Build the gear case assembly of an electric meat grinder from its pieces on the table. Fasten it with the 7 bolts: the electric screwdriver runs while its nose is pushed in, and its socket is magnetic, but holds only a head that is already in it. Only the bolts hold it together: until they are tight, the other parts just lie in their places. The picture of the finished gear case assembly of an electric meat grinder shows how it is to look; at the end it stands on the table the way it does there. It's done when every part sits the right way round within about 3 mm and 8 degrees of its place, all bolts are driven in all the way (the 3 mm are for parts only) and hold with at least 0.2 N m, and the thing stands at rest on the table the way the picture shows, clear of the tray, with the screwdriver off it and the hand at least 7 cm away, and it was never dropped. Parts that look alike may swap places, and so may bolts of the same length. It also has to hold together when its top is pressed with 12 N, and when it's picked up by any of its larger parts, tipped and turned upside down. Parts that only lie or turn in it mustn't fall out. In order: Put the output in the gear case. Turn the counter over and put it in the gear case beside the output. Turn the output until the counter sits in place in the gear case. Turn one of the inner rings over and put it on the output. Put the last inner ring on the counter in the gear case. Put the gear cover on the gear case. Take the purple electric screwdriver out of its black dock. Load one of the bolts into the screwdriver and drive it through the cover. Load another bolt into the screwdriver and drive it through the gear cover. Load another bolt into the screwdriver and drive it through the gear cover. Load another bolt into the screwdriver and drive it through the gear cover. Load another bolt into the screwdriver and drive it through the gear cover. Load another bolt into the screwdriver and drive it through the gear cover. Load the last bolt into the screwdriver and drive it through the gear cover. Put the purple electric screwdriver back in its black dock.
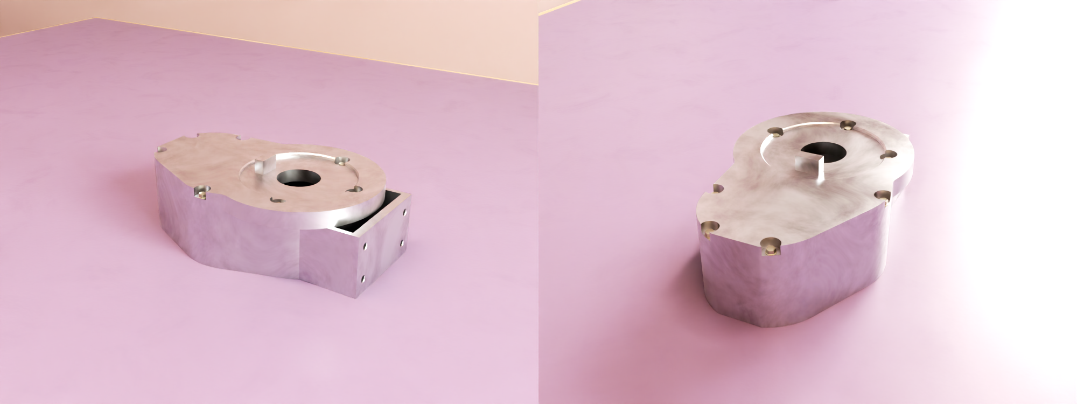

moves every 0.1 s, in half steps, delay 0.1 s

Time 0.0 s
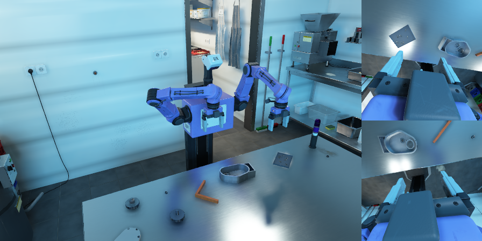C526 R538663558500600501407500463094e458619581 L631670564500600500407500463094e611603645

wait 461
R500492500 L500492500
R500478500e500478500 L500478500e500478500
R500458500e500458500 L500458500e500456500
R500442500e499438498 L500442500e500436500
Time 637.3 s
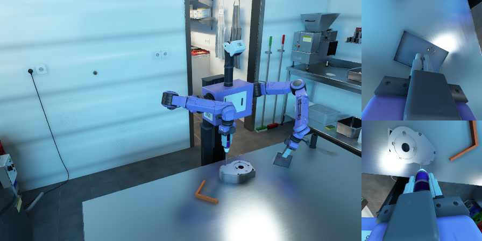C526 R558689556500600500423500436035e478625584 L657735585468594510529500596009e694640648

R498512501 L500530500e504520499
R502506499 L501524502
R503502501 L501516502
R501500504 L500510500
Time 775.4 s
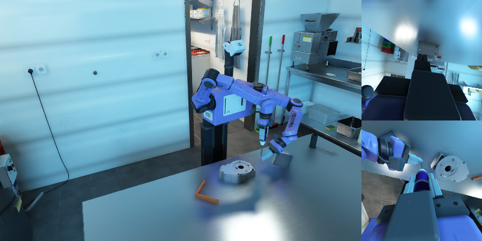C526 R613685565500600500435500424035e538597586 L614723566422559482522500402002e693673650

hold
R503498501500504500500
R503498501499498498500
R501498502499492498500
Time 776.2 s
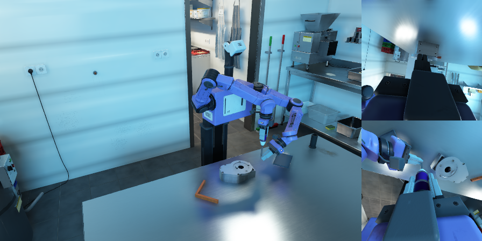C526 R613685565501600500437501422035e538598586 L614723566422560482522500402002e693673650

hold
L500498500
hold
hold
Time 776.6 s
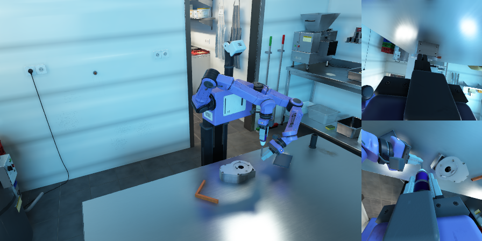C526 R613685565501600500436501424035e539597586 L614723566422560482522500402002e693673650

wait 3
R499498503
R499496503
R497496503
hold
R497498499
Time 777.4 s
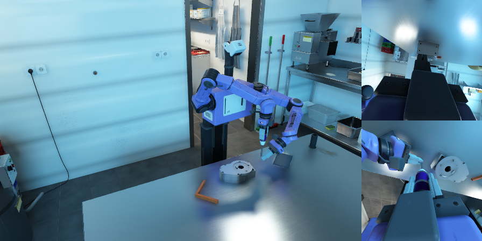C526 R613685566501600500436501424035e538597586 L614723566422559482522500402002e693673650

hold
R499500498
R503500501
R503498503500504500500e503504497
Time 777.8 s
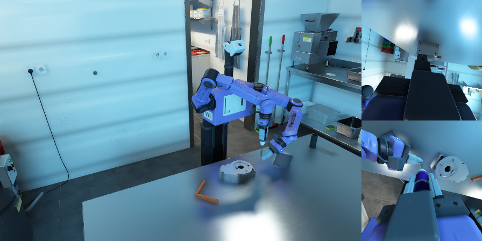C526 R613685565501600501436501424035e538597586 L614723566422560482522500403002e693673650

R501498504500506500500
hold
R496498501
R496500501500496500500
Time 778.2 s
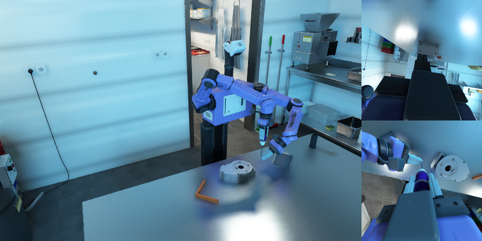C526 R613685566500600500434500425035e538598586 L614723566422560482522500402002e693673650

R497500499500490500500
R499500498500490500500
hold
R500496500500500500500
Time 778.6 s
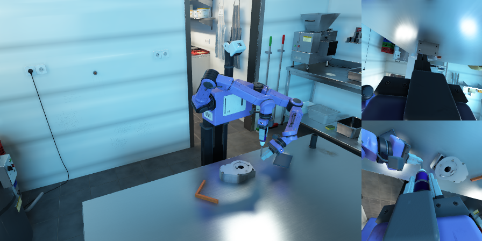C526 R613686565500600500437501422035e538598585 L614723566422559482522500403002e693673650

R499496503500504500500
hold
R501496502500504500500
R500496500
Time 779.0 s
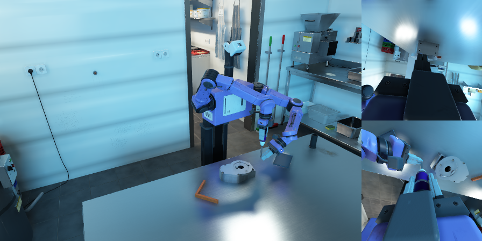C526 R613686566501600500436501423035e538598585 L614723566422559482522500402002e693673650

hold
hold
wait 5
R501498502
hold
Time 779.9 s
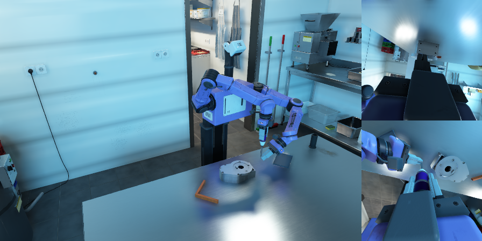C526 R613686565500600500435501424035e538598585 L614723566422559482522500402002e693673650

L498502501500500500515
R500498500 L498500501500500500506
R498498501
hold
